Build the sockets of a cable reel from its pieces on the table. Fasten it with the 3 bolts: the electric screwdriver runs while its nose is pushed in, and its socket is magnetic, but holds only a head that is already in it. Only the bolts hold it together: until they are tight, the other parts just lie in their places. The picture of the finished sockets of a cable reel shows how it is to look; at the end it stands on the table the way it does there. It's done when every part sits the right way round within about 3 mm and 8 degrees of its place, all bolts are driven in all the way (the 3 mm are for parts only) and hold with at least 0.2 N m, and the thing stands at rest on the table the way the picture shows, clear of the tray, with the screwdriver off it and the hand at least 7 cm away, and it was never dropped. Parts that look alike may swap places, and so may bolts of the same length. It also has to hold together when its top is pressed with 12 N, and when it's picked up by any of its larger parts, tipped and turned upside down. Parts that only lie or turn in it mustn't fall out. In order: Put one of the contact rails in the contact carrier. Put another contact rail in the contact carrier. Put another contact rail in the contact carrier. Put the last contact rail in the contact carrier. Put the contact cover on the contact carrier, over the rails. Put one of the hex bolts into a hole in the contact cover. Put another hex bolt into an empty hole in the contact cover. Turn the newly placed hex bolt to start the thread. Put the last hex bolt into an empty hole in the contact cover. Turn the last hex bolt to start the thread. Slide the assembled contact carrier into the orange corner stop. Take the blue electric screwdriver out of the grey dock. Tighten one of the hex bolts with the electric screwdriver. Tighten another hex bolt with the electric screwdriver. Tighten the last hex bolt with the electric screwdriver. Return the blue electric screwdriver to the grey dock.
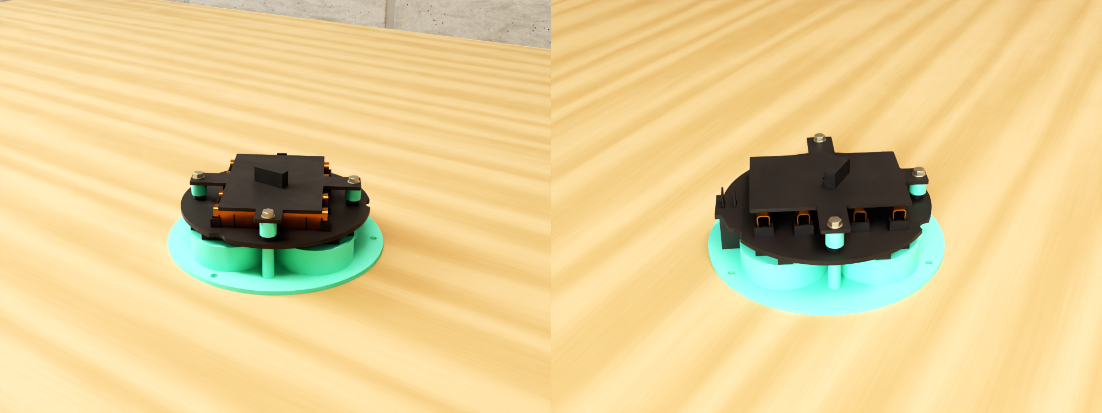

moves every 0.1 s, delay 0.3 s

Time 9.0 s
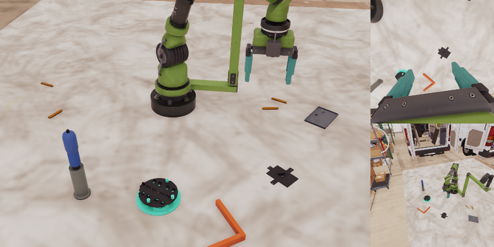C536 R552626464500600500599500487094e503572525

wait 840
R500500501500500500486
R502503505500496500500
R504507510500491500500
R507513517499485500500
R509517523499479500500
R511522529499473500500
R513526534499469500500
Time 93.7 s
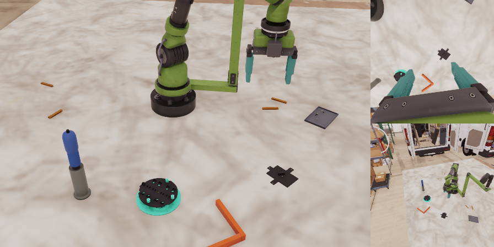C536 R552627466500600500600500493084e503572526

R515528537499467500500
R515528538499466499500
R515528538499465499500
R515528538499465499500
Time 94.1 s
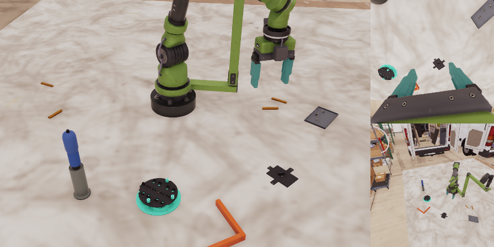C536 R557637478500600498595500530080e500570532

R515528538499465499500
R516528538500465499500
R515528538500465499500
R515529539500466499500
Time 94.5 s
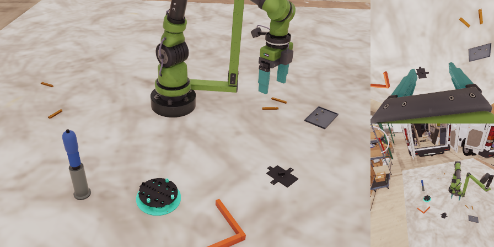C536 R563647492502600497572501569080e499569536

R515529539500466498500
R515528539500465498500e512505488
R515528539500465499500
R515527538501466498500
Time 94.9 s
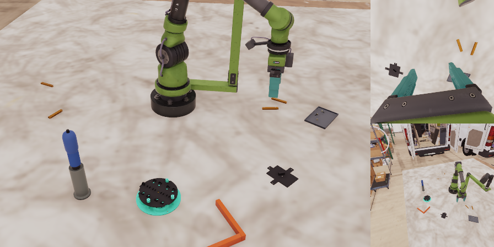C536 R570661510505600498522501597080e502570536

R515528539501465498500e523511483
R515528538501466499500e526515478
R515527538501467499500e530519477
R515527537501468499500e531523477
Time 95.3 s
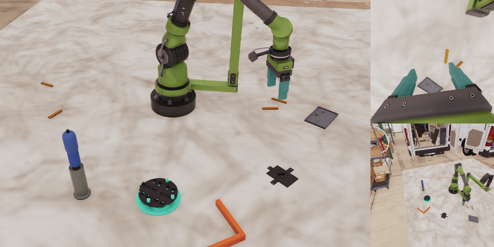C536 R577673527507600502471500596080e509572531

R512525531501472499500e529524478
R509521524501479499500e524524480
R506517514501488499500
R502514505500495499500e511512491
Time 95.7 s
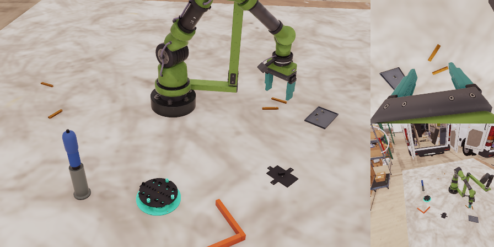C536 R584685543506600506429500570080e521580521

R500509501
R500503500
hold
hold
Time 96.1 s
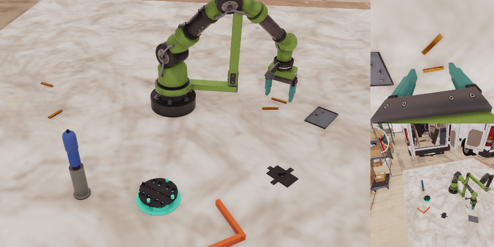C536 R586692550506599509416500554080e529588515

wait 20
R500501500500500500494
R499505500
R499509500
R499508500501500500504
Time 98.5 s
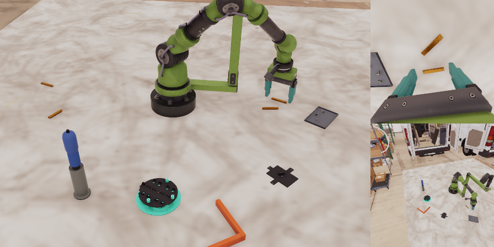C536 R586694550506599508415501553080e529589515

R500506500e503506494
R500504500500500500500
R500503500e502505495
R500503500
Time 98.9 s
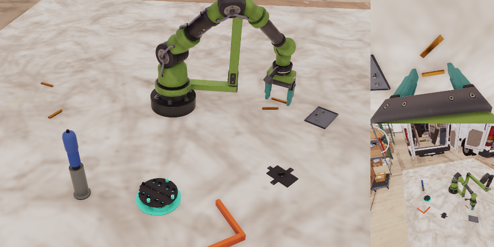C536 R586697550506599509415500553074e531590515

R500503500
hold
hold
R500500500500500500460
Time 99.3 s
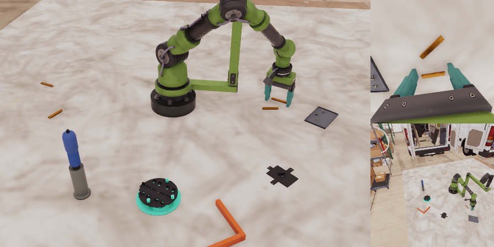C536 R586698550506599509415500553074e532592512

R500500500500500500460
R500500500500500500460
hold
R500500500500500500460
R500500500500500500490
R500500500500500500490
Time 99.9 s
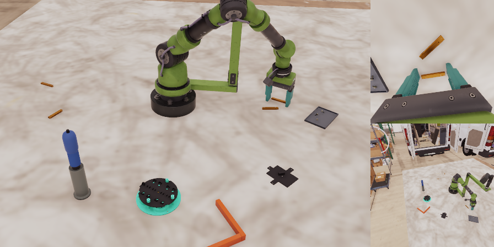C536 R586699550506599509415500553060e532592512

R500500500500500500490
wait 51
R500497499
R500492499
R498488494498501501500
R494487484496502503500
R489489473494503504500
